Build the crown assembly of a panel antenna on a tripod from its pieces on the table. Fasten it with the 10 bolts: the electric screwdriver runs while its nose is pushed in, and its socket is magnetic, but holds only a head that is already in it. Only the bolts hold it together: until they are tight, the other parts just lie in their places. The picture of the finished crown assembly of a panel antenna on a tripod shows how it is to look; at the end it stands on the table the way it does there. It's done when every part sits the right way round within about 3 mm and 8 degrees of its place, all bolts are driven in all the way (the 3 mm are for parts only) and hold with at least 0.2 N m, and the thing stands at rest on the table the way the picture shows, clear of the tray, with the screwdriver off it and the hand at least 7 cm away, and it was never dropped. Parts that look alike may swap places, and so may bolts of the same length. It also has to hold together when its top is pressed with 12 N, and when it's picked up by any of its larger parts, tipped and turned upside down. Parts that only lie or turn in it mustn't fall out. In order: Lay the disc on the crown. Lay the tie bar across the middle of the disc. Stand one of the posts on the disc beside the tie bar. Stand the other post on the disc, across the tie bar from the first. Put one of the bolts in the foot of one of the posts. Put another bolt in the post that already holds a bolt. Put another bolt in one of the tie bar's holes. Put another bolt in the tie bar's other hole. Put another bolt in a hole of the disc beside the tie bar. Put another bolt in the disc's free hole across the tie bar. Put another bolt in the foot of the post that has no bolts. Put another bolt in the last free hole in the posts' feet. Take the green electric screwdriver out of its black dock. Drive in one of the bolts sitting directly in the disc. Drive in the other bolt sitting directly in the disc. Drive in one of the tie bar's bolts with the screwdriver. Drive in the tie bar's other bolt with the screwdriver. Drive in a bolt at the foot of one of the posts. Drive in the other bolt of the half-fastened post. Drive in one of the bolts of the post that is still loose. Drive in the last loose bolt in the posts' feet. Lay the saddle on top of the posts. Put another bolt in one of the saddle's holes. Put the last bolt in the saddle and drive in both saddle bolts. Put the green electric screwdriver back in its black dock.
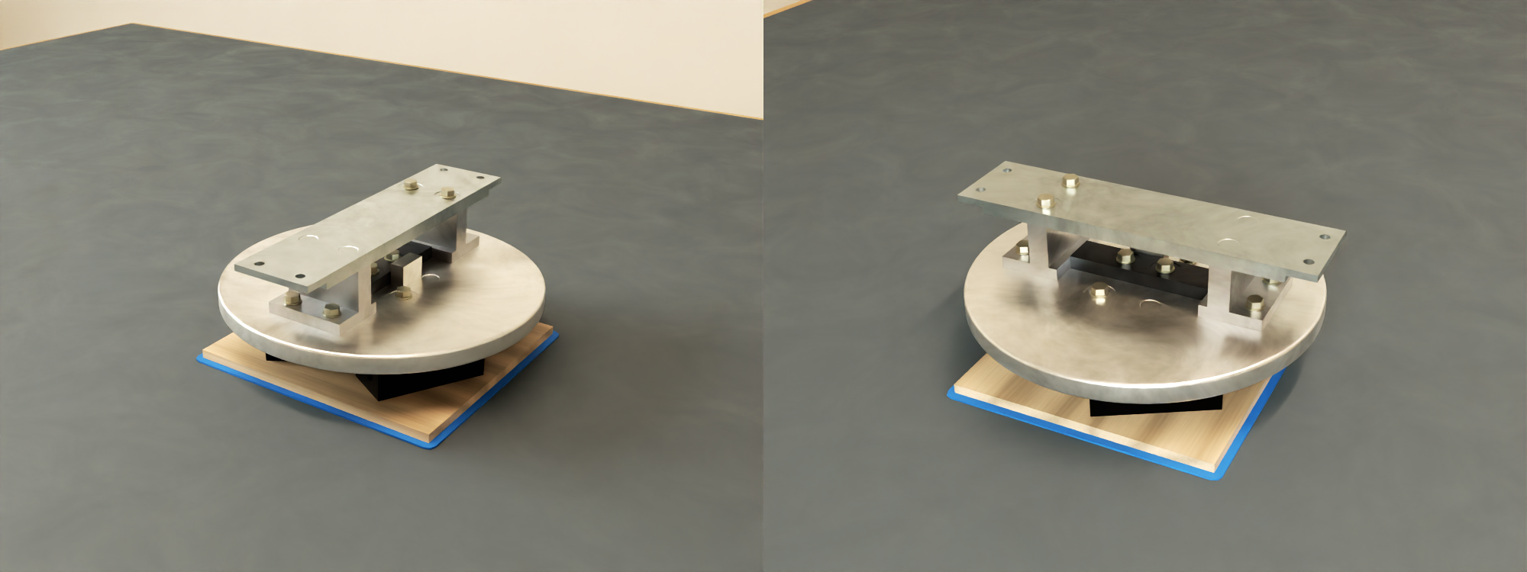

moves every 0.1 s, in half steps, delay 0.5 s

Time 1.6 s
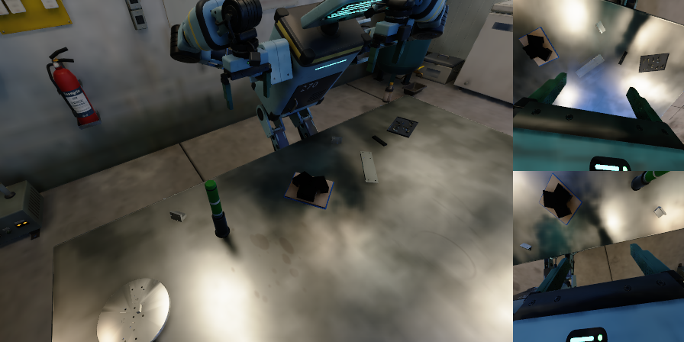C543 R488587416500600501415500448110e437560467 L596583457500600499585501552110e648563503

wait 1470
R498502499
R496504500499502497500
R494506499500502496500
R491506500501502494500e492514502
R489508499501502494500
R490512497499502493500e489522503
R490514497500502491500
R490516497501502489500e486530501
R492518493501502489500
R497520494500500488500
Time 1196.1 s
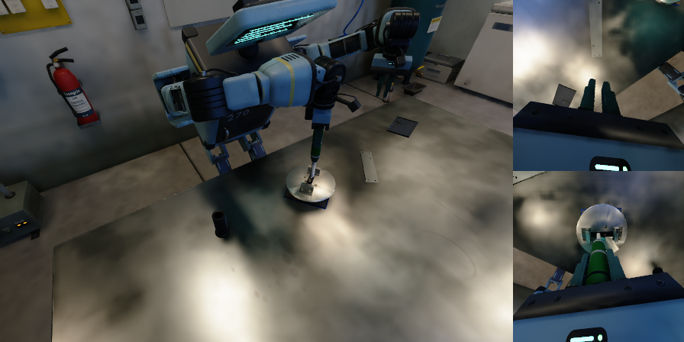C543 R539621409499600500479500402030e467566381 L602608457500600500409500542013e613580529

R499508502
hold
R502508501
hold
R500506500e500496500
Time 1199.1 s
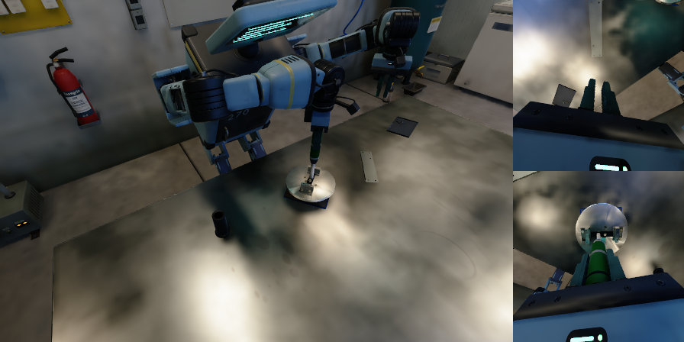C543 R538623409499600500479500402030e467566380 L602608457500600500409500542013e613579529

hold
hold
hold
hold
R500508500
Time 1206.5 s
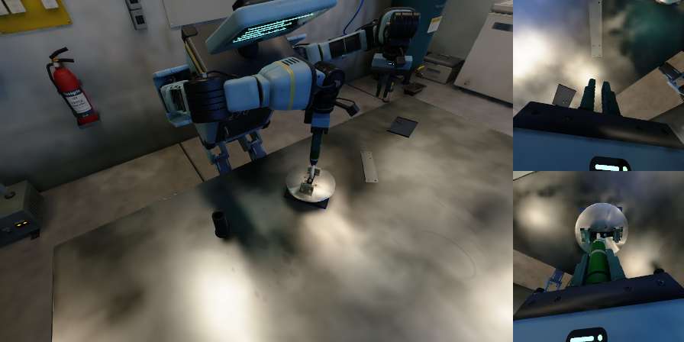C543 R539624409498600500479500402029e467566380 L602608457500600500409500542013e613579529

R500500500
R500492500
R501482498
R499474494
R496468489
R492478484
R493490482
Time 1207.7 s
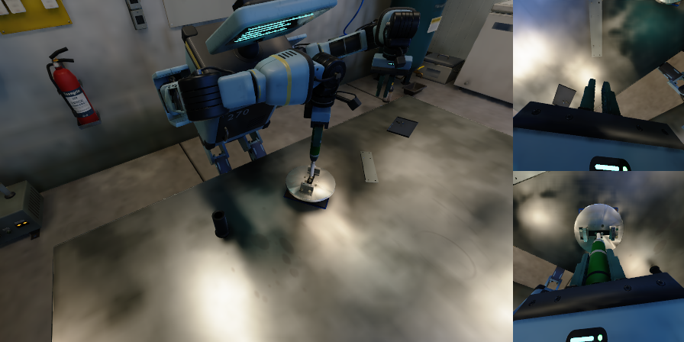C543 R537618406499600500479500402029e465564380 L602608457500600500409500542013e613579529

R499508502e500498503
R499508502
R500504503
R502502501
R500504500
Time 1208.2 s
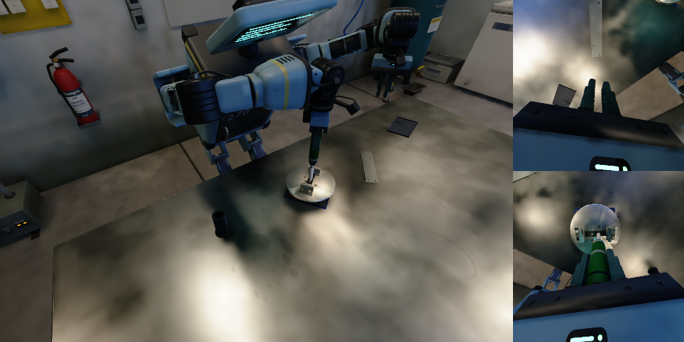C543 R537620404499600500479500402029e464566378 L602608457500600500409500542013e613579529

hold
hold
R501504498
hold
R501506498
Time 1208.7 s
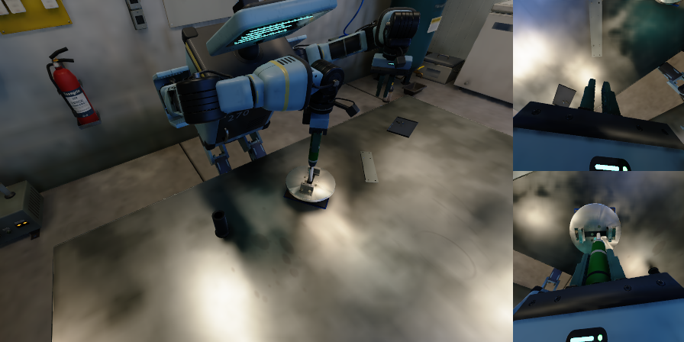C543 R536622404498600500479500402029e464566379 L602608457500600500409500542013e613580529

R500506500
hold
hold
R500506500
hold
hold
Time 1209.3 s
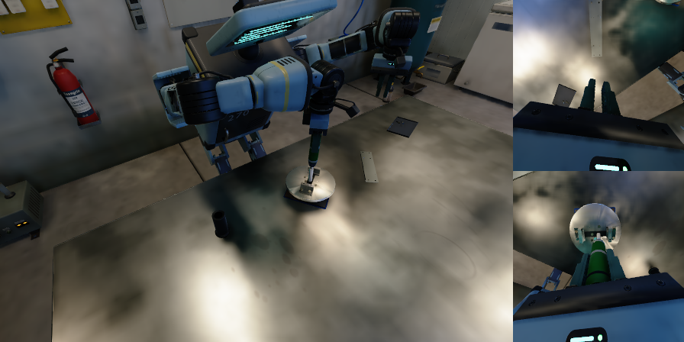C543 R536622404498600501479500402029e464566379 L602608457500600500409500542013e613580529

R500508500
hold
hold
hold
hold
hold
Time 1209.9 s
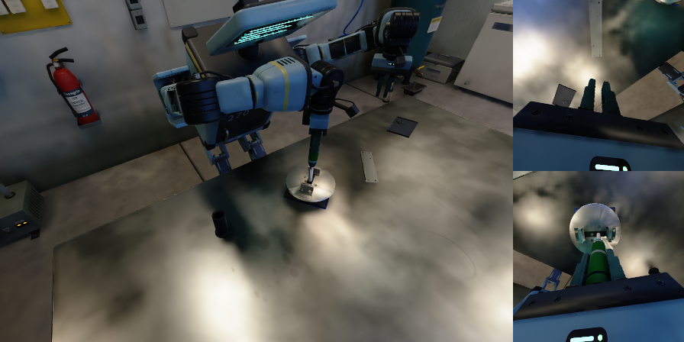C543 R536622404498600500479500402029e464566379 L602608457500600500409500542013e613580529

R500508500
hold
hold
R500508500
hold
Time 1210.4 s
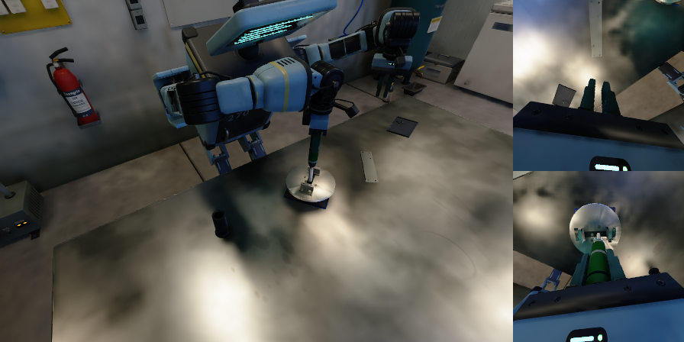C543 R536622404498600500479500402029e464566379 L602608457500600500409500542013e613580529

hold
hold
R500508500
hold
R500508500
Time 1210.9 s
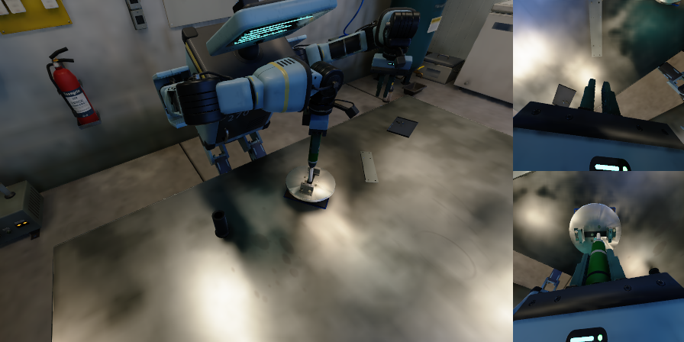C543 R536623404498600500479500402029e464566378 L602608457500600500409500542013e613580529

hold
R500508500
hold
hold
R500508500
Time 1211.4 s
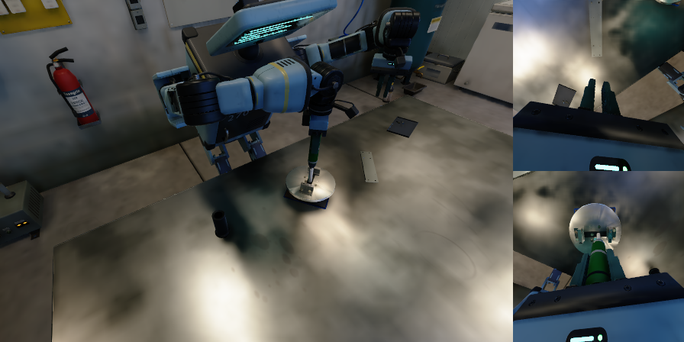C543 R536623404499600500479500402029e464566378 L602608457500600500409500542013e613580529

hold
hold
hold
R502508501
hold
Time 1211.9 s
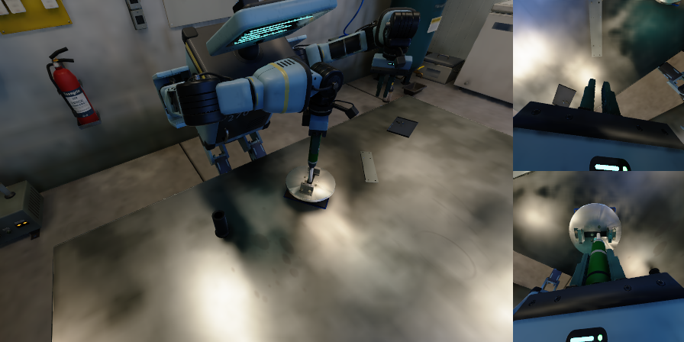C543 R536623404499600500479500402029e464567378 L602608457500600500409500542013e613580529

R500508500
hold
R501508498
hold
R500508500
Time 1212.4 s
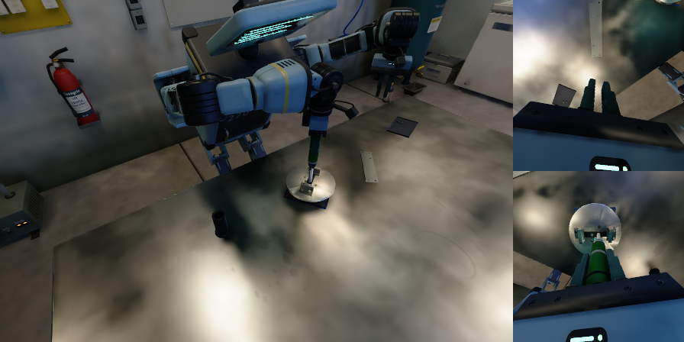C543 R536623404498600500479500402029e464567378 L602608457500600500409500542013e613580529

R500508500
hold
R500508500
hold
R500508500
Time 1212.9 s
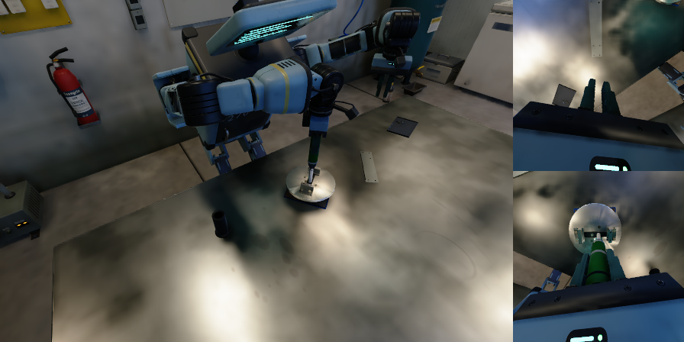C543 R536624404498600500479500402029e464567378 L602608457500600500409500542013e613580529

hold
hold
R500508500
hold
hold
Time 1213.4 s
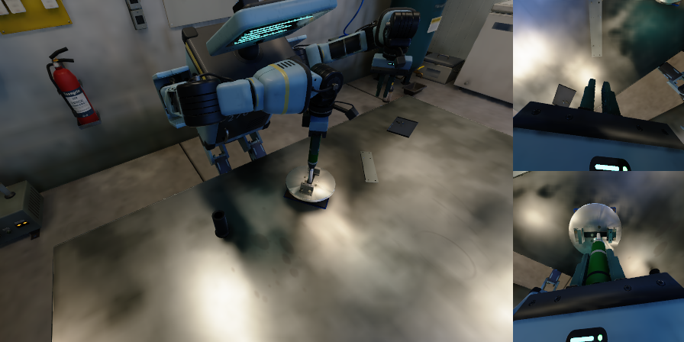C543 R536624404498600500479500402029e464567378 L602608457500600500409500542013e613580529

hold
hold
hold
hold
hold
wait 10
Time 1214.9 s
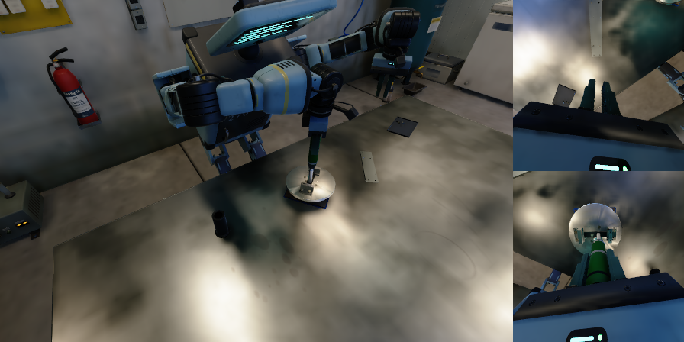C543 R536624404499600500479500402029e464567378 L602608457500600500409500542013e613580529

hold
hold
hold
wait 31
R500508500
hold
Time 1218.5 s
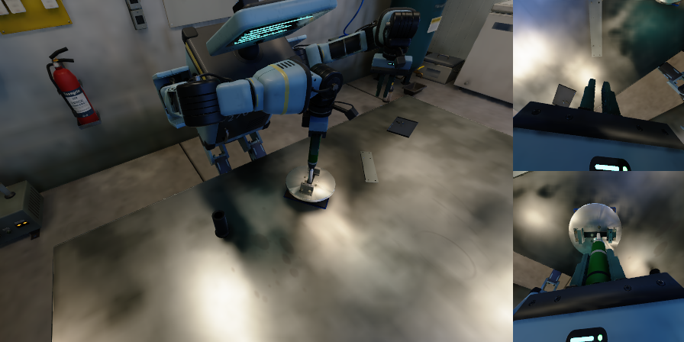C543 R536624404498600500479500402029e464567378 L602608457500600500409500542013e613580529

hold
hold
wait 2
R500506500
R500502500
R500494500
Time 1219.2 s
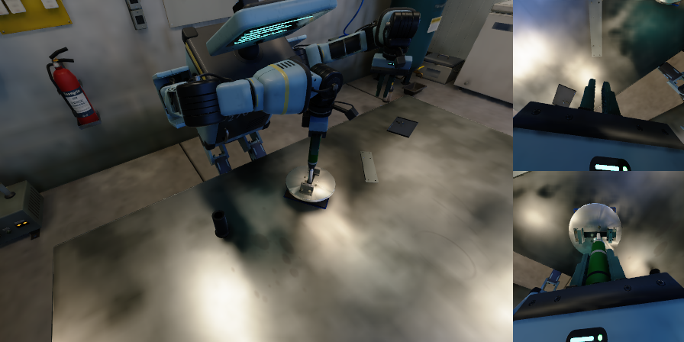C543 R536624404499600500479500402029e464567378 L602608457500600500409500542013e613580529

R501482498
R501470498
R498456499
R494458495e491476506
R488468486
R481478479
R476488472
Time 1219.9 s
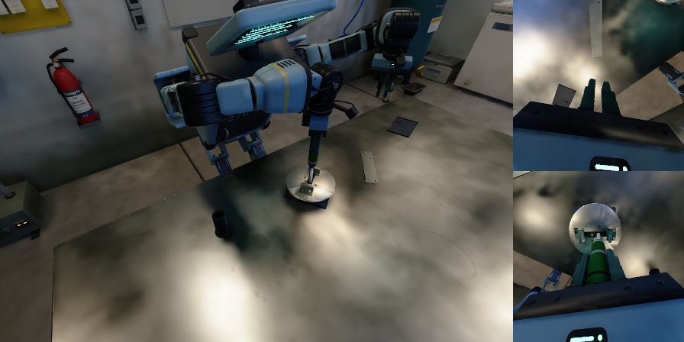C543 R536623404498600501479500402029e464567378 L602608457500600500409500542013e613580529

R474496468
R475506469
R482512477
R489518484
R494522491
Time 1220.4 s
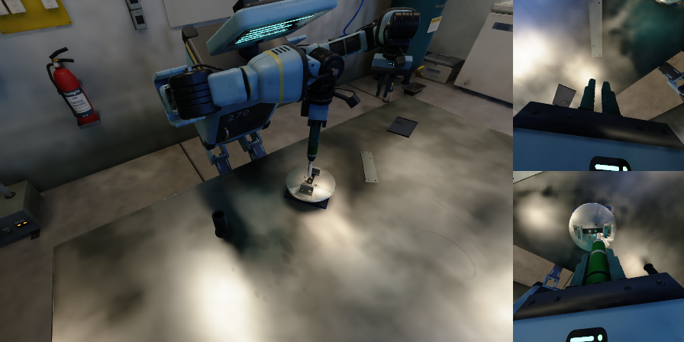C543 R535614402499600500479500402029e460562378 L602608457500600500409500542013e613580529

R497522498e498504496
R500520500
R501512498
R501508498
R500506500
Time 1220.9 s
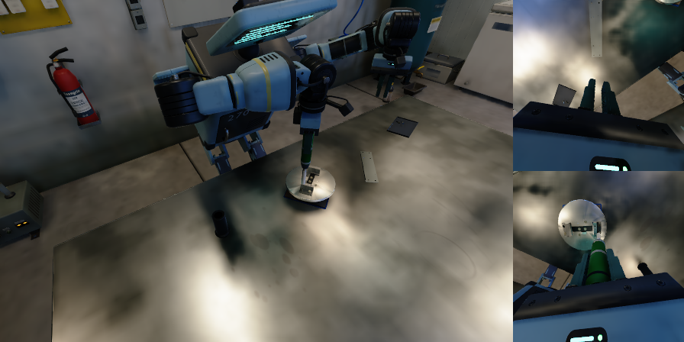C543 R529616394499600500479500402029e454565374 L602608457500600500409500542013e613580529

R499506502
R500506500
R502506501
R500508500
hold
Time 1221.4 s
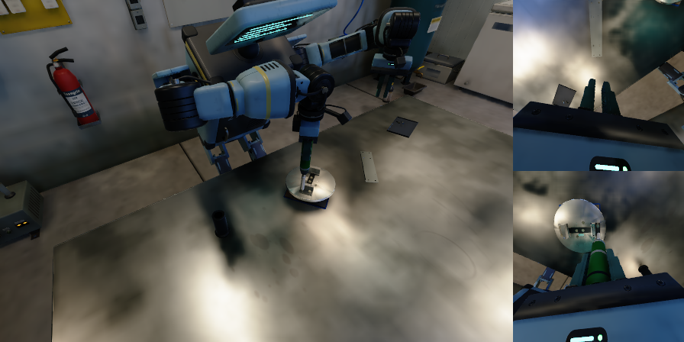C543 R528620394499600500479500402029e454566374 L602608457500600500409500542013e613579529

R499508502
hold
R502506501
R502506501
R502508501
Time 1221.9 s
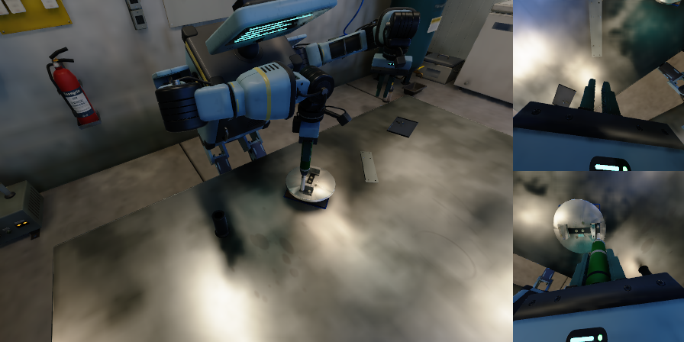C543 R528621394499600500479500402029e454567373 L602608457500600500409500542013e613579529

hold
R502508501
hold
R502510501
hold
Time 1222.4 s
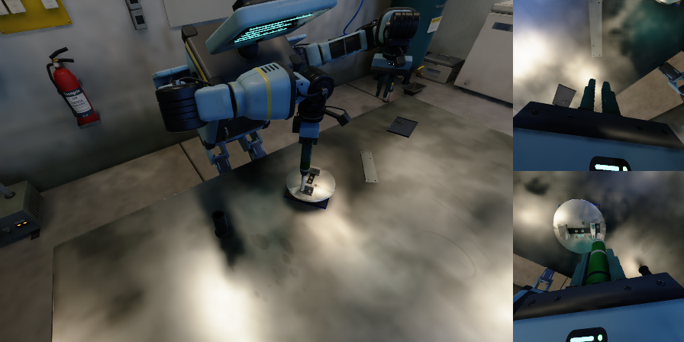C543 R528621394499600500479500402029e454567373 L602608457500600500409500542013e613579529

hold
hold
R502510501
hold
hold
R502510501
hold
R500510503
hold
hold
R502512501
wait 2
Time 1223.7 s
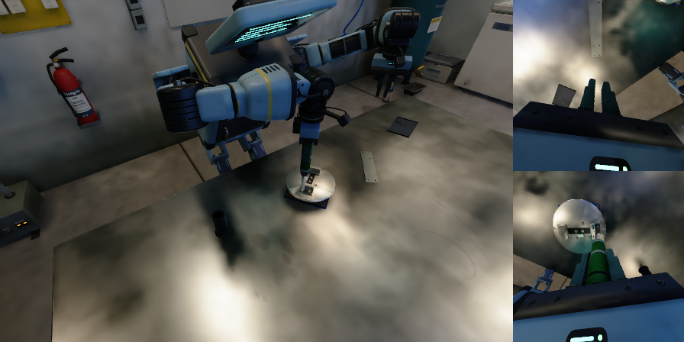C543 R529622394498600500479499402029e455567374 L602608457500600500409500542013e613579529

hold
hold
R500514503
hold
R502516501
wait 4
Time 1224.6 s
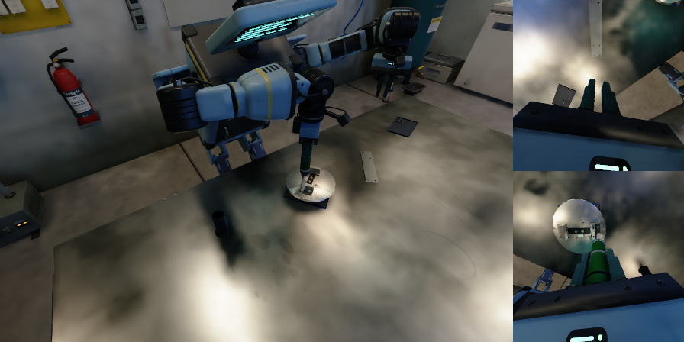C543 R529622394498600499479499402029e455567374 L601608457501600500409500542013e613579529

hold
R502518504
hold
R501518506
hold
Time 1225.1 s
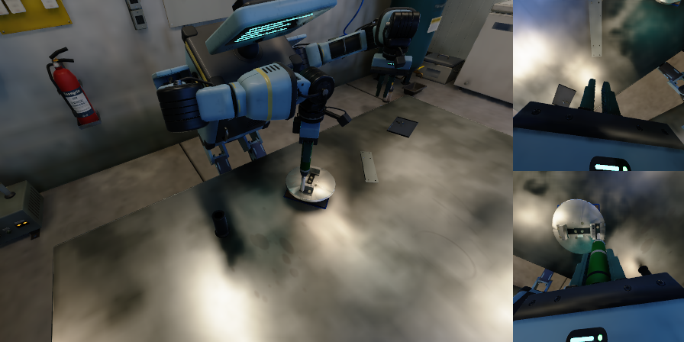C543 R529622394498600499479498402029e455567374 L601608457501600500409500542013e613579529

R500518503
hold
hold
hold
R502520501
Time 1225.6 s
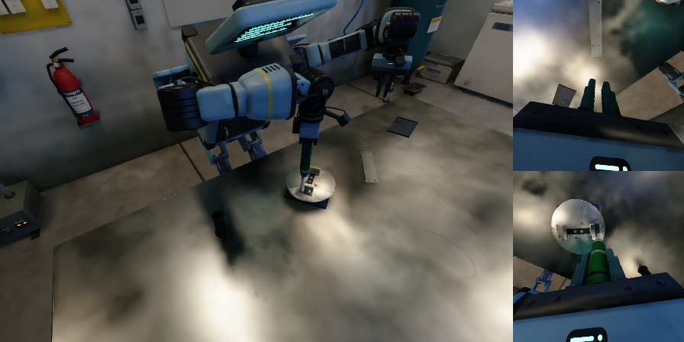C543 R528622394498600498479498402029e455567374 L601608457501600500409500542013e613579529

hold
R500520503
hold
hold
R502522504
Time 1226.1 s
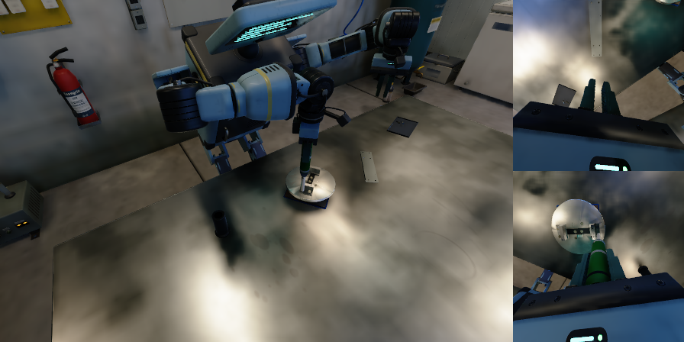C543 R528622394498600498479498402029e455567374 L601608457501600500409500542013e613579529

hold
hold
hold
hold
R502522501
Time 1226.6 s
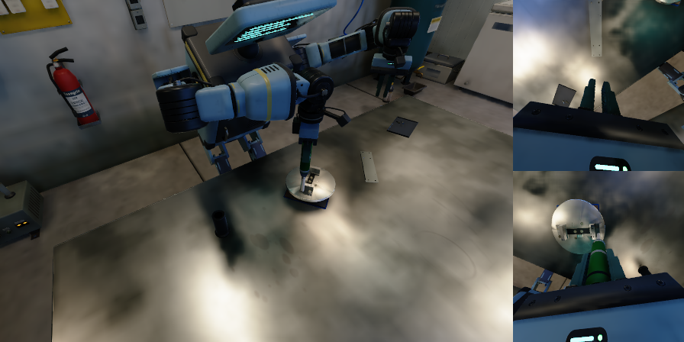C543 R528622394498600498479498402029e454567373 L601608457501600500409500542013e613579529

hold
hold
hold
hold
hold
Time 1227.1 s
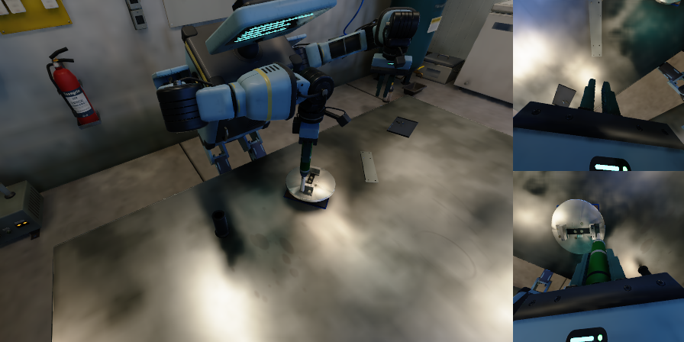C543 R528622394498600498479498402029e455567374 L601608457501600500409500542013e613579529

hold
R502518504
R502510504
R502498504
R502488504
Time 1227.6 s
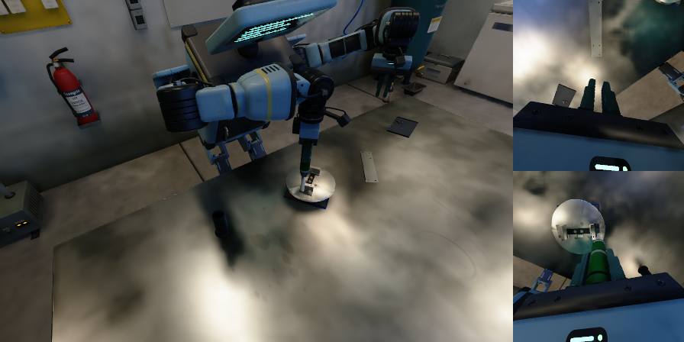C543 R528622393498600499479498402029e455567373 L601608457501600500409500542013e613579529

R501484506
R499484502
R500488500e499488504
hold
hold
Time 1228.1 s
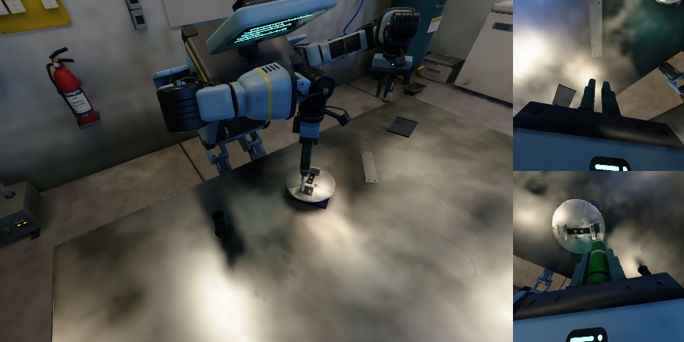C543 R529621394498600499479499402029e455567374 L602608457500600500409500542013e613579529

hold
hold
hold
R500502500
R500508500
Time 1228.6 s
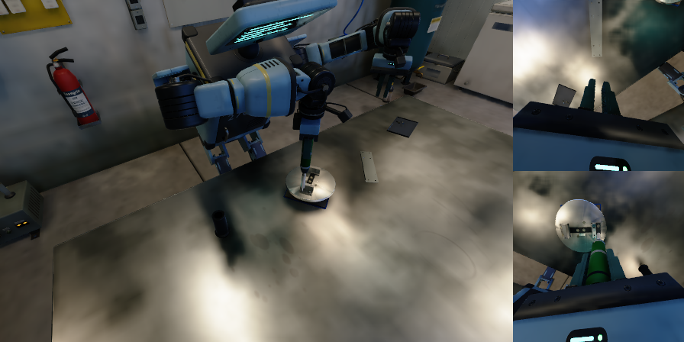C543 R529619394499600500479500402029e454565374 L602608457500600500409500542013e613579529

R498512499
R500510500
R500508500
R500506500
R500504500
hold
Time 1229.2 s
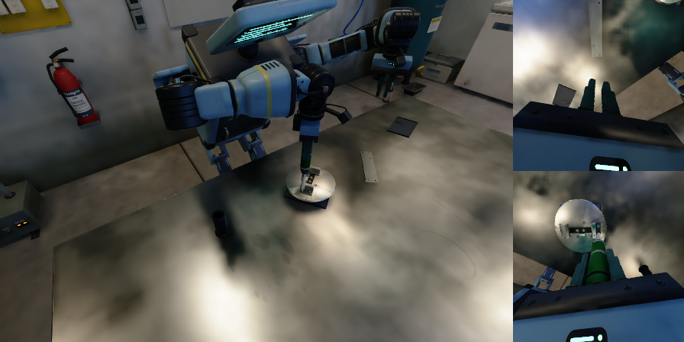C543 R529620394498600500479500402029e454566374 L602608457500600500409500542013e613579529

hold
R500506500
hold
hold
R500506500
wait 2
R500506500
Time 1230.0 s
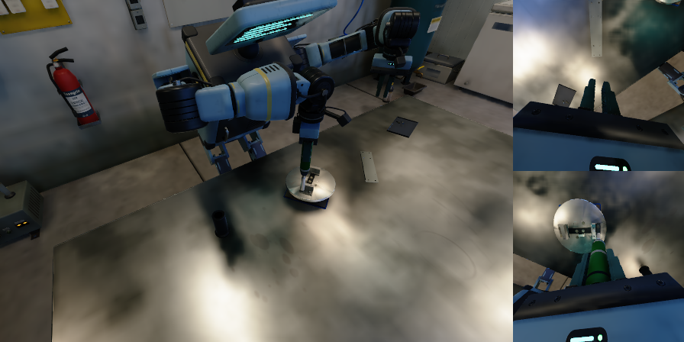C543 R529622394499600500479500402029e454567373 L602608457500600500409500542013e613579529

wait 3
R500508500
hold
R501508498
R501508498
hold
hold
R500510500
hold
hold
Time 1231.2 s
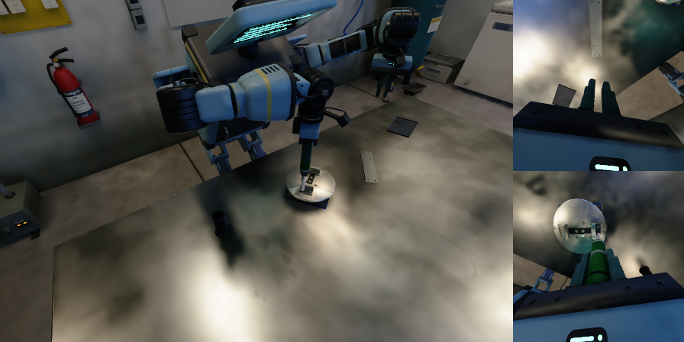C543 R529622394498600500479500402029e454567373 L602608457500600500409500542013e613579529

hold
hold
hold
R500508500
hold
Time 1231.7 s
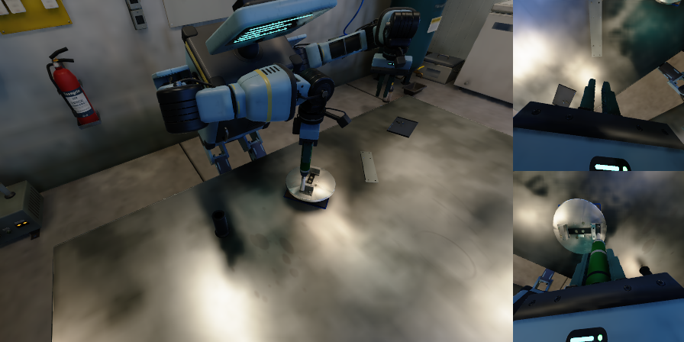C543 R529623394498600500479500402029e454567373 L602608457500600500409500542013e613579529

R500510500
hold
hold
hold
R500510500
